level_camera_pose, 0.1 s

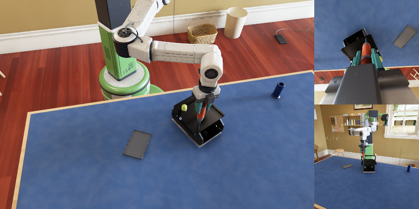R 187 802 679, -1 100 1, -94 -1 -33, 30. Base. Camera 1819, 0 75 66, 100 0 0
R547700420499600501406499467030 B500500500

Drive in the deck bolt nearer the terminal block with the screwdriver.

R547701420499600500406499467000
